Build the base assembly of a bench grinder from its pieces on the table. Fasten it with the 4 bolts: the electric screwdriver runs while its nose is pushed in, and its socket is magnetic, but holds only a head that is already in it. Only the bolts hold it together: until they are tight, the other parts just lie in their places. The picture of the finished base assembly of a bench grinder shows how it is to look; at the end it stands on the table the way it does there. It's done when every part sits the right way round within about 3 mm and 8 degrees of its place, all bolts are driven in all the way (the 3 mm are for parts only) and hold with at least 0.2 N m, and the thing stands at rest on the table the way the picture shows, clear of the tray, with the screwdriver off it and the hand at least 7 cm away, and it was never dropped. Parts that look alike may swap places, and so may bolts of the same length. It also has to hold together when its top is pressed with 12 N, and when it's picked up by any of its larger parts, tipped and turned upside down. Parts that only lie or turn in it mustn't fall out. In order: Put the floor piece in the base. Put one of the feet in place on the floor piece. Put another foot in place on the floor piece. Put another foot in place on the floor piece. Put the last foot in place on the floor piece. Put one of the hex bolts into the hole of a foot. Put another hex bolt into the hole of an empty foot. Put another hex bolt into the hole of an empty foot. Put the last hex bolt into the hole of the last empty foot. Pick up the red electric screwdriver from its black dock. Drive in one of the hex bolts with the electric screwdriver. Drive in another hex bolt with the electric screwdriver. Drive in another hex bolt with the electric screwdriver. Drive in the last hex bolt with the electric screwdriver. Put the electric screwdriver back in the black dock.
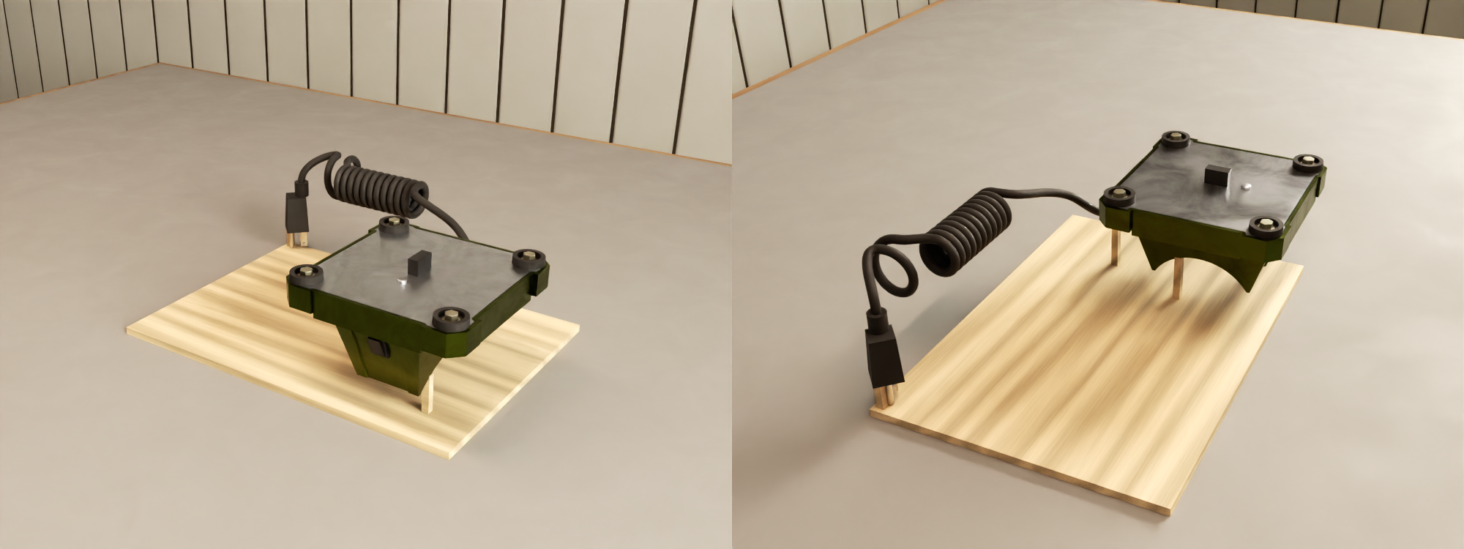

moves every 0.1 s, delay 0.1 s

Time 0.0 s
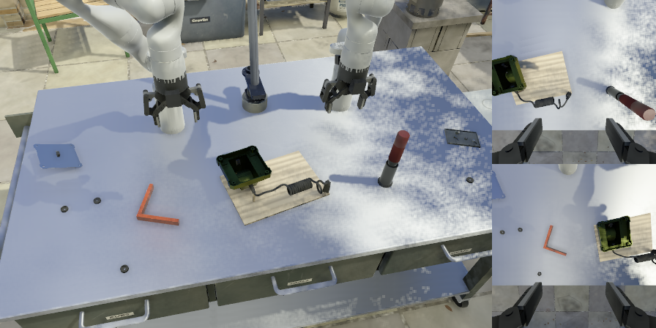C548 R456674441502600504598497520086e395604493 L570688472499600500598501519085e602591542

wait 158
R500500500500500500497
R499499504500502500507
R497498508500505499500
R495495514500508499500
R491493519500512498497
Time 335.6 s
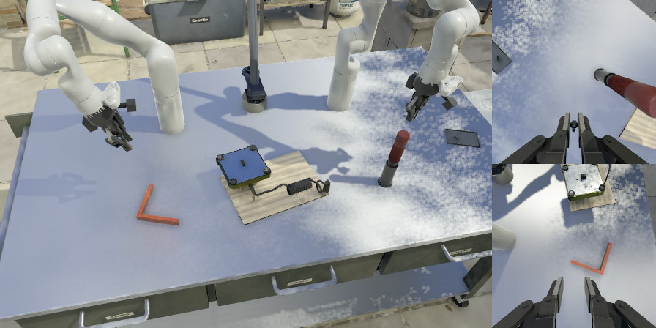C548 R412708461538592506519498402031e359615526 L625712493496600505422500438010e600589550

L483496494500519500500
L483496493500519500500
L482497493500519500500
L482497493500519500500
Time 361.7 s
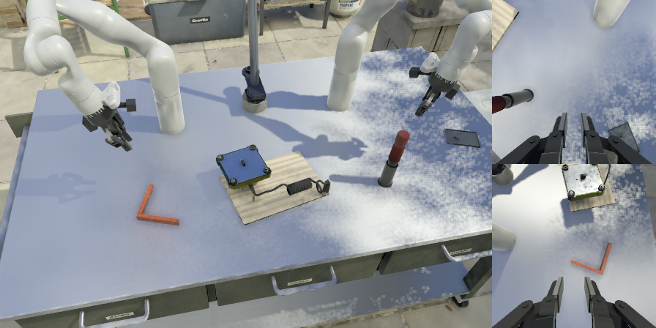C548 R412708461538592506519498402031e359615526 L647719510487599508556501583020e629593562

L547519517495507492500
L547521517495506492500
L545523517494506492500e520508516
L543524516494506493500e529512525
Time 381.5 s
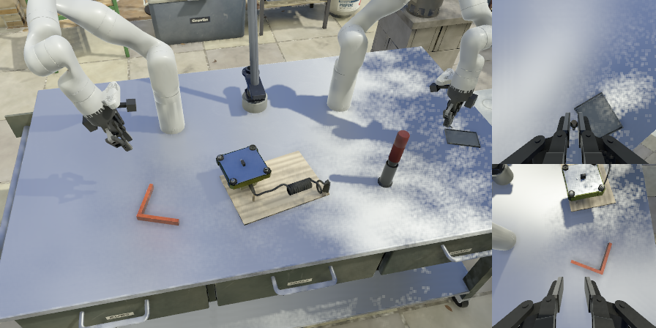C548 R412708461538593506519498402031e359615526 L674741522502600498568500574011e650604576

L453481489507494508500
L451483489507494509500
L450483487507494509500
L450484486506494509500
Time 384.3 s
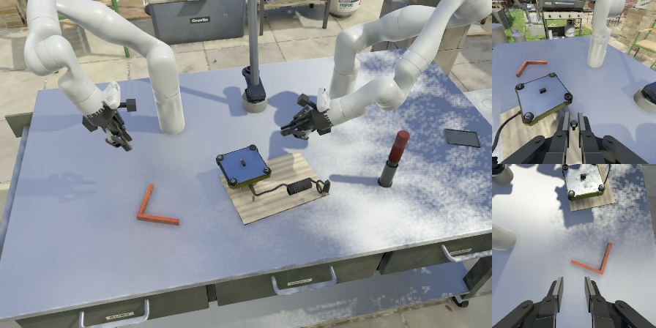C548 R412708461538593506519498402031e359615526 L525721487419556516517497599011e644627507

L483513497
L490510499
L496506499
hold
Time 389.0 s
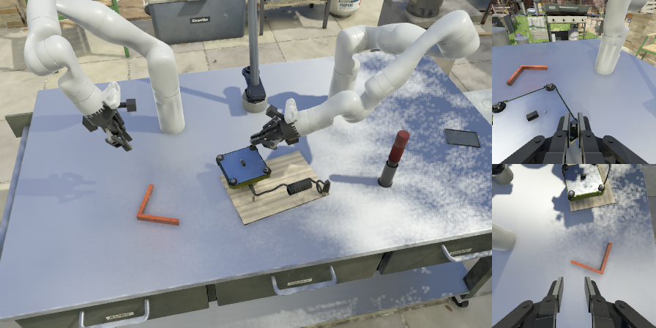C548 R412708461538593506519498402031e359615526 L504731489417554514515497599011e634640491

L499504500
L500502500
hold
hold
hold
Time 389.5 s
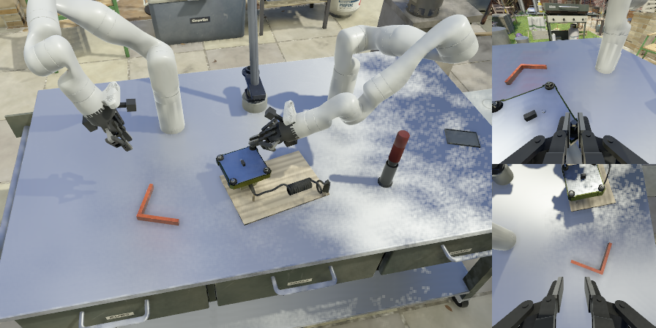C548 R412708461538592506519498402031e359615526 L504733489417554514515498599011e634641490

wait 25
L500501500
L500502501
L500503501
hold
L500502499
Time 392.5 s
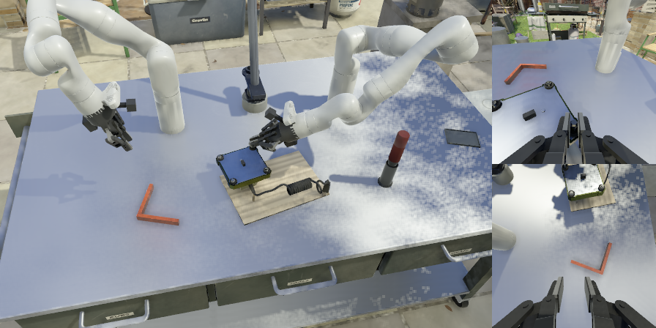C548 R412708461538592506519498402031e359615526 L504733489417554514515498599011e634642490

hold
L499502500
hold
L499500501
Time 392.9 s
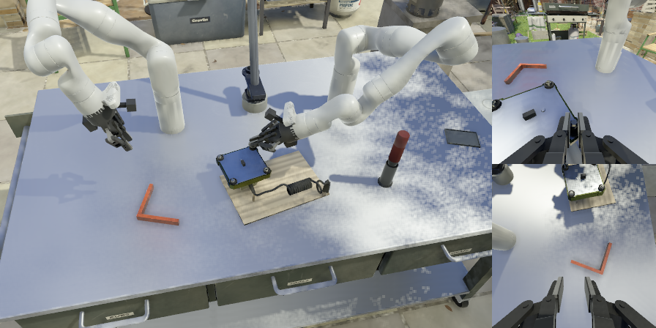C548 R412708461538592506519498402031e359615526 L504734489417554514515498599011e634643489

hold
hold
L499500500
L499501500
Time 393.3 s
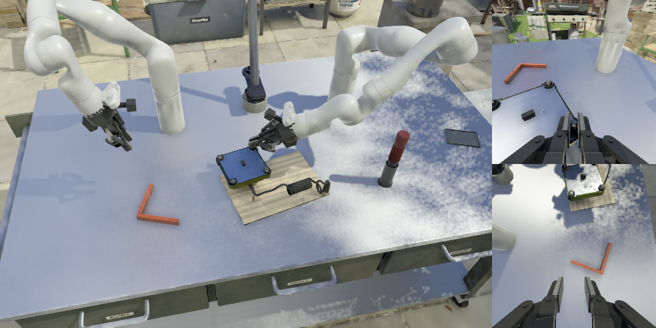C548 R412708461538592506519498402031e359615526 L504734489417554514515498599011e634642489

hold
L500501500
hold
L501501500
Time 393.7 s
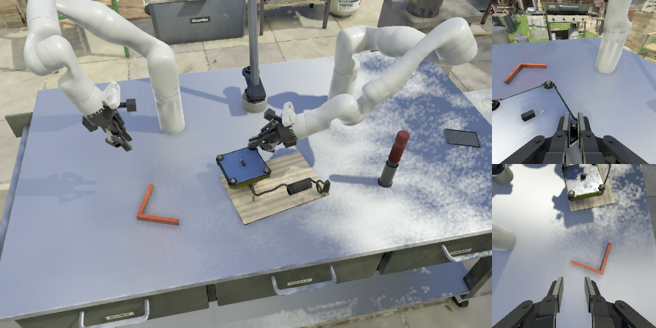C548 R412708461538592506519498402031e359615526 L504734489417554514515498599011e634643489

hold
hold
L499500500
hold
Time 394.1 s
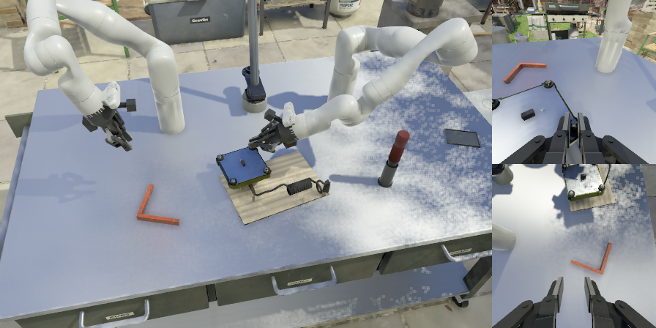C548 R412708461538592506519498402031e359615526 L504734489417554514515498599011e634643489

L499501500
hold
hold
L500501500
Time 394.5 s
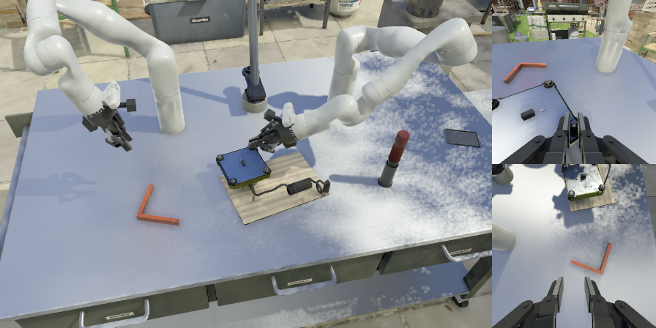C548 R412708461538592506519498402031e359615526 L504735489417555514515498599011e634643489

hold
L501502500
hold
hold
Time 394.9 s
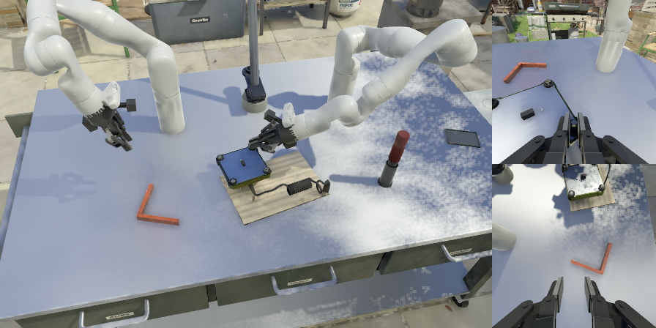C548 R412708461538592506519498402031e359615526 L504735489417554514515498599011e634644488

hold
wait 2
Le518526496
hold
hold
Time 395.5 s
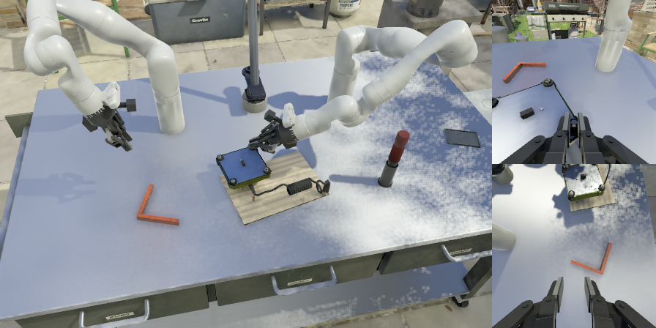C548 R412708461538592506519498402031e359615526 L504735489417555514515497599011e637647488

hold
hold
hold
hold
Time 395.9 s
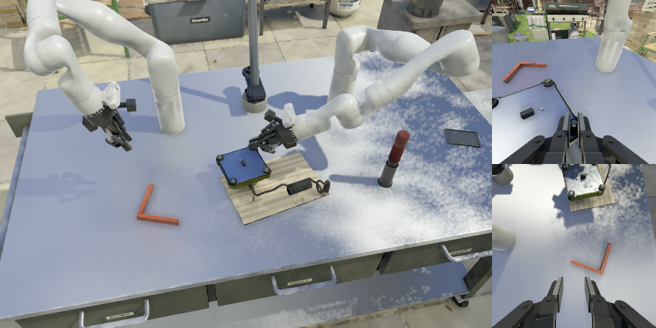C548 R412708461538592506519498402031e359615526 L504735489417554514515498599011e639650487

hold
hold
hold
hold
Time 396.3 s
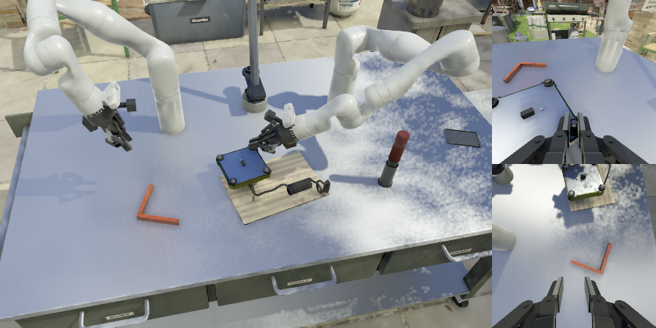C548 R412708461538592506519498402031e359615526 L504735489417554514515498599011e639650487

hold
hold
hold
hold
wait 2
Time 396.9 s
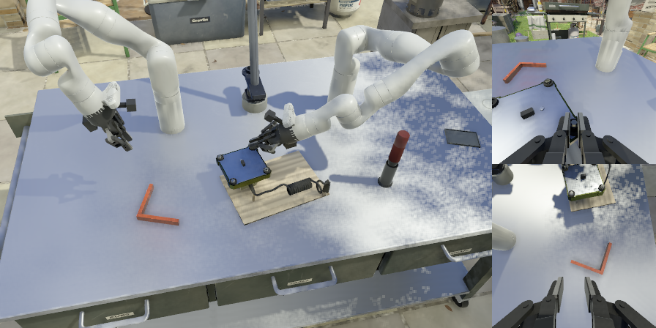C548 R412708461538592506519498402031e359615526 L504735489417554514515498599011e639650487

hold
hold
hold
hold
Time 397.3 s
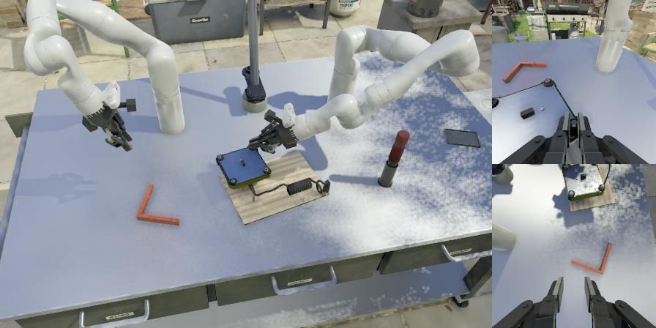C548 R412708461538592506519498402031e359615526 L504735489417554514515498599011e639650487

hold
hold
hold
L500500500500500500515
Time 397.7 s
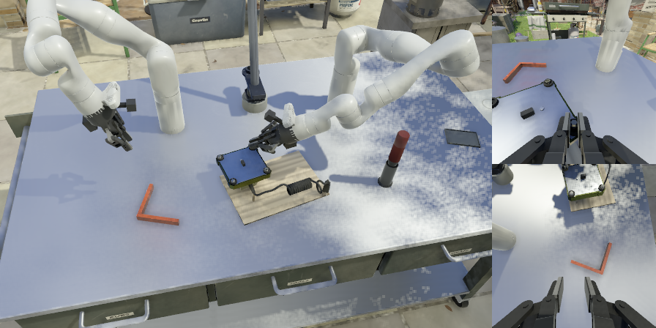C548 R412708461538592506519498402031e359615526 L504735489417554514515498599011e639650487

L500500500500500500505
hold
hold
hold
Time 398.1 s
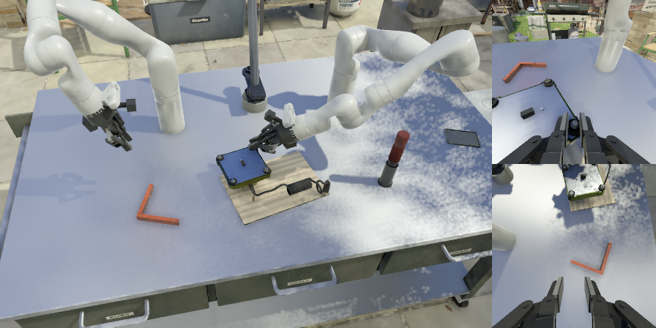C548 R412708461538592506519498402031e359615526 L504735489417554514515498599016e639650487

hold
hold
hold
hold
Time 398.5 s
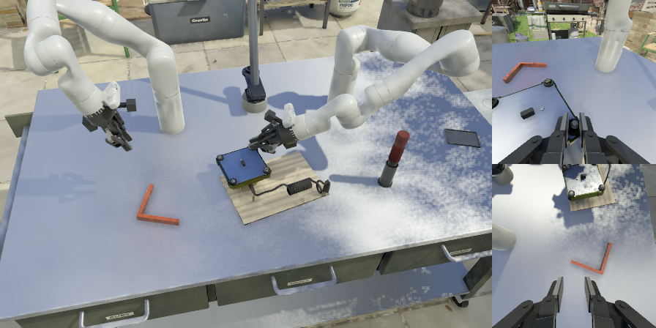C548 R412708461538592506519498402031e359615526 L504735489417554514515498599016e639650487

hold
hold
hold
hold
hold
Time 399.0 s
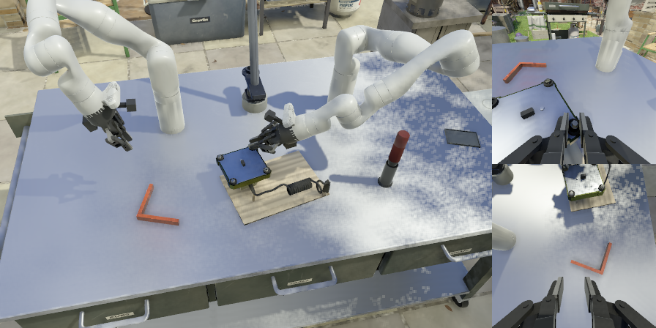C548 R412708461538592506519498402031e359615526 L504735489417554514515498599016e639650487

hold
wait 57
L500499500
L500495500
L502490500
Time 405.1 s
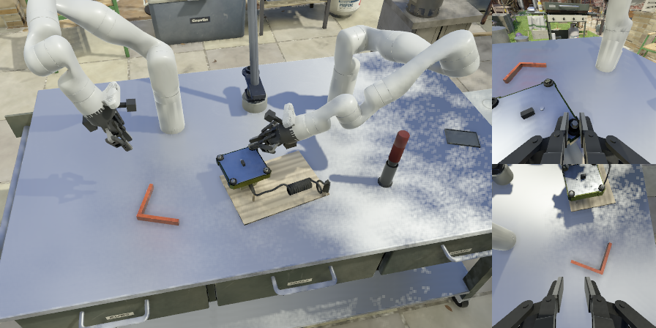C548 R412708461538592506519498402031e359615526 L504735489417554514515498599016e639650488

L506483499500499498500
L513476499499499495507
L522471498499500492500
L531470495499500489514
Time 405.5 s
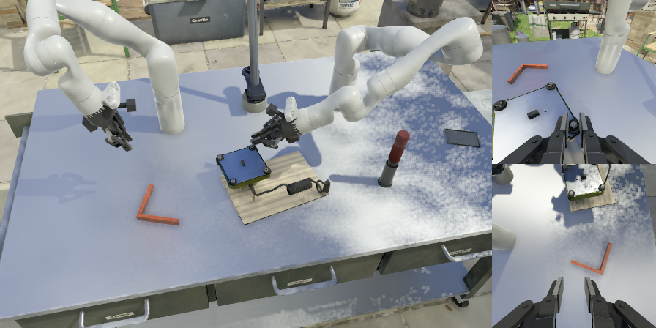C548 R412708461538592506519498402031e359615526 L508727489420558512514498599016e639635497

L538472493498500487500
L543474493498500485506e486444551
L547476493498500484500
L548477493498500484506
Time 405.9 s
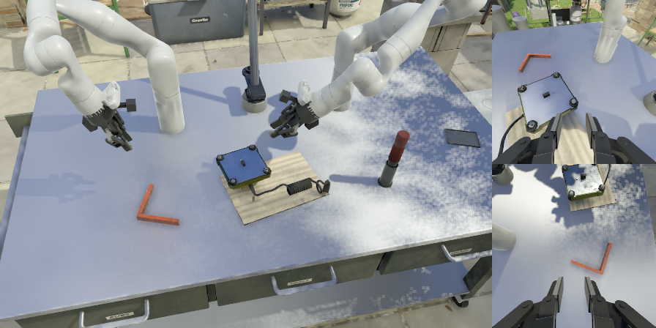C548 R412708461538592506519498402031e359615526 L525715486433573510513498599036e634612518

L549479493498499484500
L550480494498499483507
L552481495499500483500
L553482494499500483506
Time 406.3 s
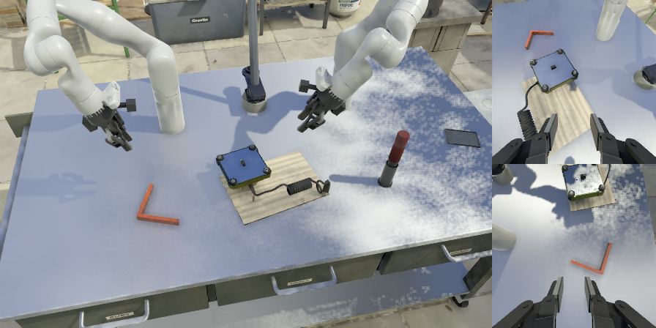C548 R412708461538592506519498402031e359615526 L546707483451587506511499599049e628600535

L552484493499500484500
L552485492499500484506
L554486491498499483500
L554487491498499483500
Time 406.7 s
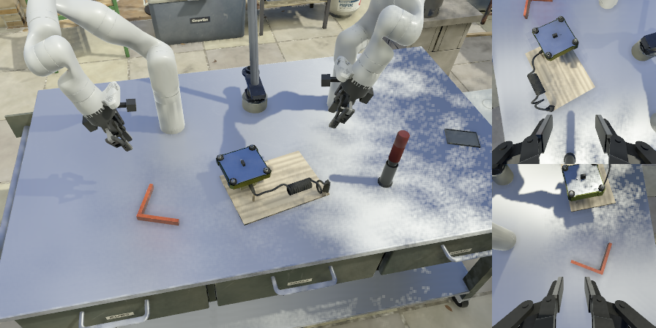C548 R412708461538592506519498402031e359615526 L569700480472596504510499599062e622594544

L554488492499499483500
L555490493499499483500
L556492493499500483500
L556495493499500483500
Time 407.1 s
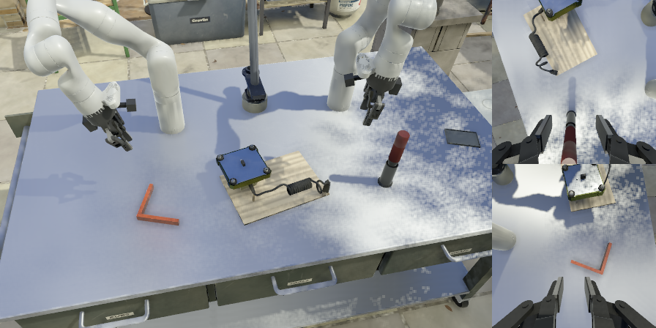C548 R412708461538592506519498402031e359615526 L592695477495600501508500600062e618593548

L552499492499499484500
L545503492498499486500
L535507494499500489500
L524509496499500492500
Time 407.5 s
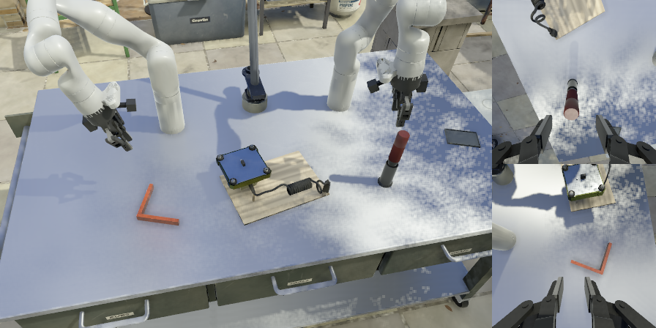C548 R412708461538593506519498402031e359615526 L613695474515599499507500600062e617593547

L512509498
L505507500500500498500
hold
hold
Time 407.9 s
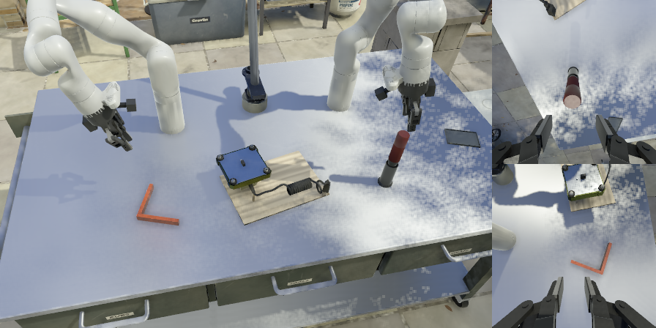C548 R412708461538593506519498402031e359615526 L618698474520598498507500600062e617593546

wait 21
L500501500
L500504499
L500508499
L501514499500500501500
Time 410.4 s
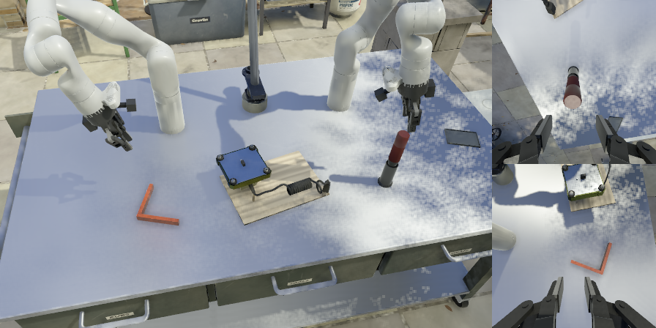C548 R412708461538592506519498402031e359615526 L618699473520598498507500600062e618593545

L502521498500501501494e510505492
L502527498500500501500
L500530498500500501491
L499529500
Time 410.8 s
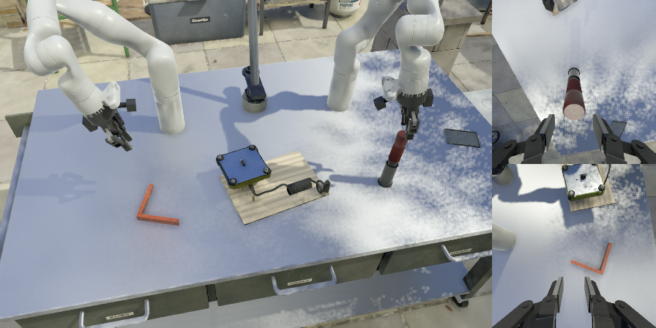C548 R412708461538592506519498402031e359615526 L618709473519598499507500600052e622596540

L499526501
L499520500
L499515500
L499510500499500500500
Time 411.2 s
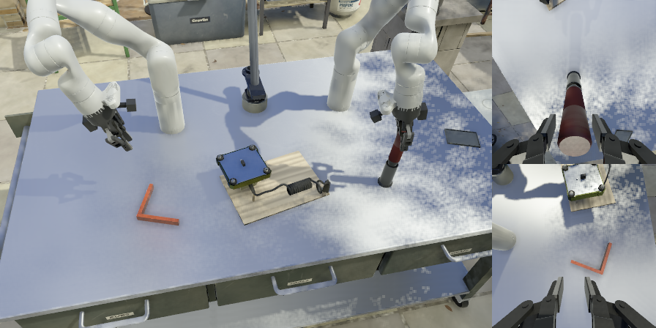C548 R412708461538593506519498402031e359615526 L618719473519598499507500600053e623598536

L499506500
L501503500
hold
hold
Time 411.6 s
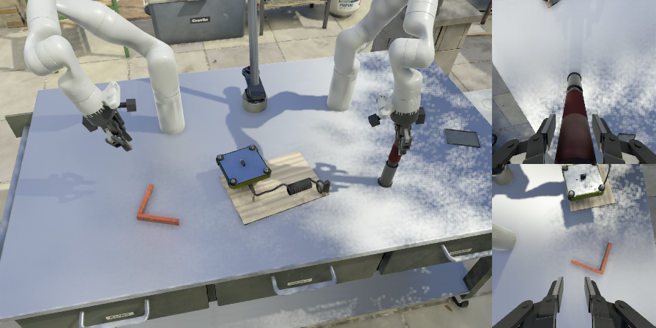C548 R412708461538593506519498402031e359615526 L618721473519598498507500600053e624598535

L500500500500500500460
L500500500500500500460
L500500500500500500460
L500500500500500500461
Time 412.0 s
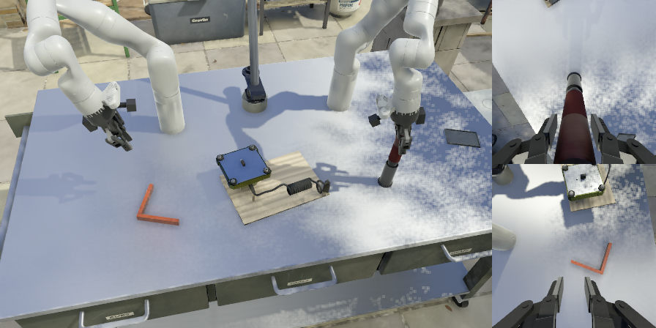C548 R412708461538592506519498402031e359615526 L618721473519598498507500600038e624598535

hold
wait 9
L500497500
L500492501
L500483501
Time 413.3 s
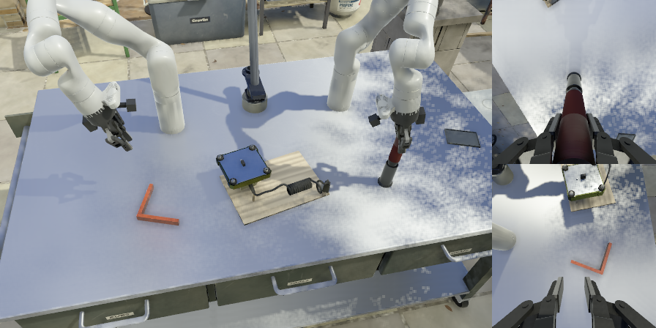C548 R412708461538592506519498402031e359615526 L618721473519598498507500600038e623598536

L501473500
L500466499
L500463499
L497462499500501500500
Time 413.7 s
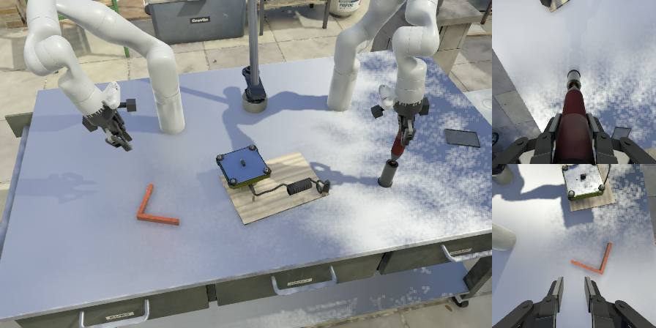C548 R412708461538592506519498402031e359615526 L618710473519598498508501600038e620595542

L495463499500502500500
L488465499500504499500
L480468499500507499500
L467473497500512500500e493498502
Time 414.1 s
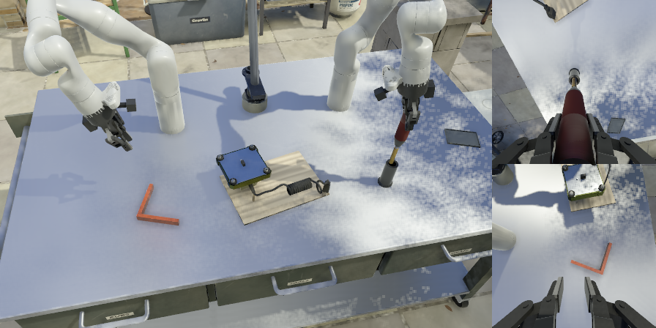C548 R412708461538592506519498402031e359615526 L614695473519598497512501599038e616592547

L460478497500515500500
L453482497501517500500
L450484498500518499500
L448487498500518500500
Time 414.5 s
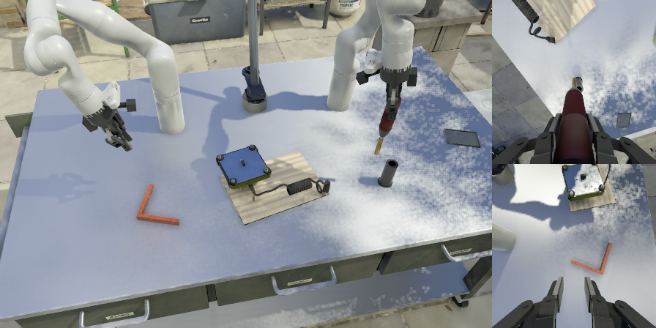C548 R412708461538593506519498402031e359615526 L597686471518598493534500594038e613592546

L447489497500518500500
L447491496500518500500
L447494496500519500500
L447496496500519500500
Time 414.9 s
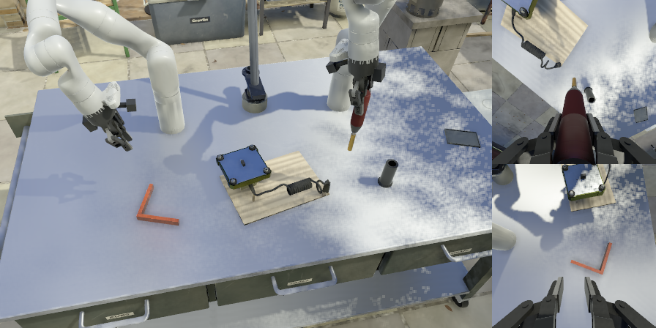C548 R412708461537593506519498402031e359615526 L575682470516598488558500582038e608593538

L447498497500518500500
L446498498499518501500
L447500498499518500500e484510473
L447502497500518500500
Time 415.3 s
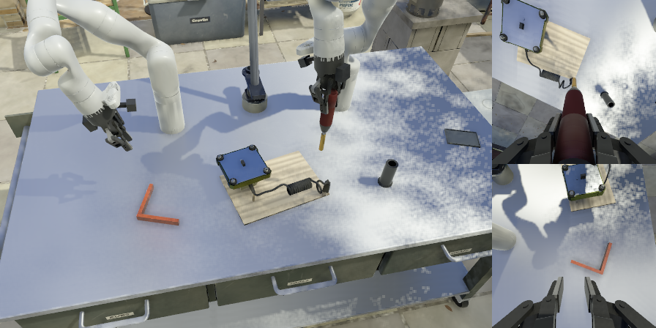C548 R412708461537593506519498402031e359615526 L553681468512598484578500563038e601597527

L447504496500518500500
L447505496500519501500
L448506496499518501500
L453509496499517500500
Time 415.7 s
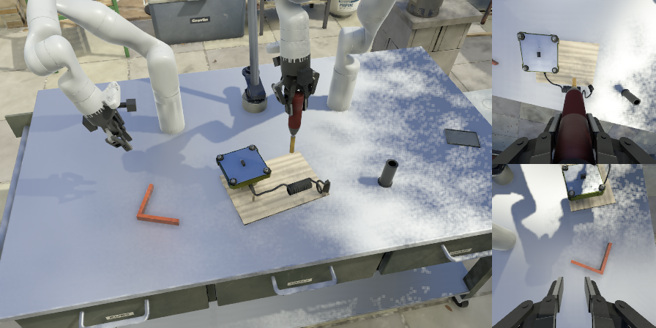C548 R412708461537593506519498402031e359615526 L531683466508598482592500540038e590603515

L458514497499515500500
L468517498500511501500
L477516499500508501500
L488512499
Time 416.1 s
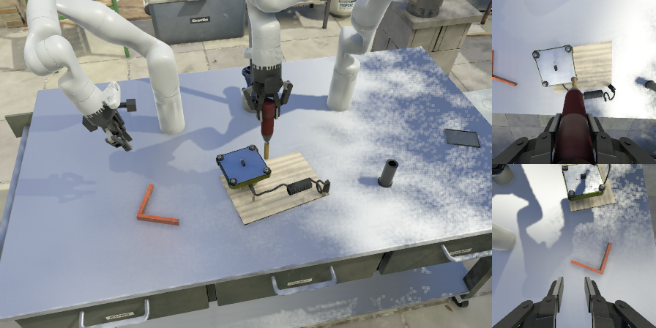C548 R412708461537593506519498402031e359615526 L514690465504598480598500521038e581608509

L495508499500502500500
L499503500
L500500500
hold
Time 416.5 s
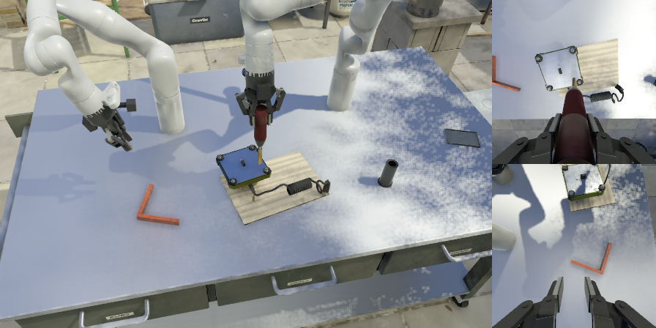C548 R412708461538592506519498402031e359615526 L512693464504598480598500518038e581609507

hold
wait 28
L503500498
L508500496
L512501493
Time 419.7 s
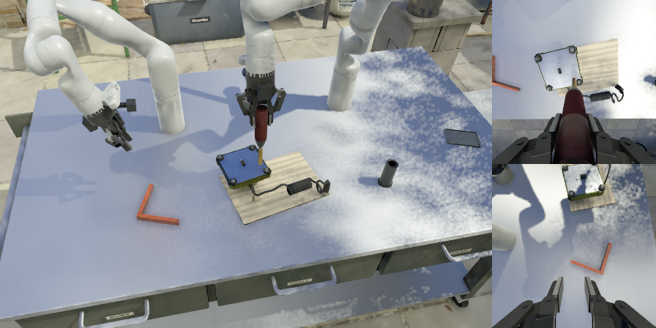C548 R412708461538592506519498402031e359615526 L514693464504598480598500519038e582609507

L513502492
L510503493
L505504497
L500504501
